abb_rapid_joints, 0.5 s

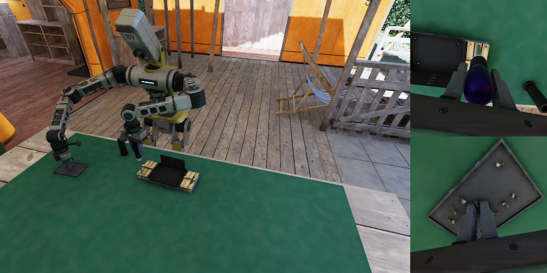R joints 70 44 -91 69 -99 72 -128, 516 -313 15, 0 0 -100, 43 90 0, 7. L joints 102 30 -105 97 -81 80 59, 451 103 193, 1 -1 -100, -11 -99 1, 35. Torso joints 402. Base. Camera 1111 638 852, -78 -23 -59, -30 95 2
T_ROB_R: MoveAbsJ [70.3,44.4,-91.0,69.4,-98.6,71.6,-127.7], vmax, fine, tool0;
T_ROB_R: g_MoveTo 7.4;
T_ROB_L: MoveAbsJ [102.1,30.0,-104.7,97.4,-80.9,79.7,58.7], vmax, fine, tool0;
T_ROB_L: g_MoveTo 34.6;
Set_torso [402.0];
Set_base [0.0,0.0,0.0];

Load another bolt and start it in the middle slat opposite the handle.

T_ROB_R: MoveAbsJ [70.1,44.6,-90.9,69.7,-98.6,71.1,-127.7], vmax, fine, tool0;
T_ROB_R: g_MoveTo 0.0;
T_ROB_L: MoveAbsJ [101.8,29.9,-104.8,97.3,-81.1,79.5,58.8], vmax, fine, tool0;
T_ROB_L: g_MoveTo 0.0;
Set_base [-0.2,0.0,0.0];
